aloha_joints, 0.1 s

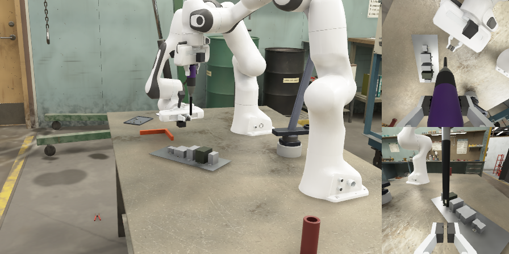R joints -1 27 -4 144 75 93 8, 394 -191 881, -18 98 -2, 98 18 0, 5. L joints 50 10 8 106 -1 64 10, 386 -147 1090, 0 0 -100, -75 -66 0, 37. Camera 793 1524 1346, -23 -93 -27, -97 23 1
[0.871, 0.172, 0.135, 1.856, -0.026, 1.119, 0.169, 0.46, -0.025, 0.476, -0.073, 2.509, 1.312, 1.626, 0.145, 0.06]

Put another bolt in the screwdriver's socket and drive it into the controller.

[0.848, 0.149, 0.125, 1.954, -0.021, 1.043, 0.135, 0.00, 0.027, 0.456, -0.062, 2.484, 1.345, 1.513, 0.196, 0.00]
